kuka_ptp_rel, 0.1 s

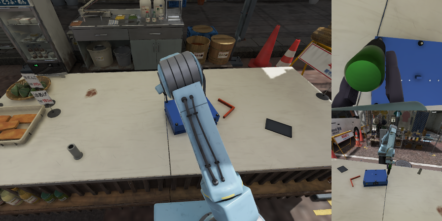R joints -25 47 -22 87 40 14 120, 749 127 250, 62 3 -78, 43 -85 31, 32. Torso joints 578. Base. Camera 21 181 806, 69 -4 -72, -6 -100 0

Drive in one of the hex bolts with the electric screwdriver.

PTP_REL {A1 -0.10, A2 -0.07, A3 -0.22, A4 -0.11, A5 -0.12, A6 0.29, A7 0.02}
GRIP(0.0)
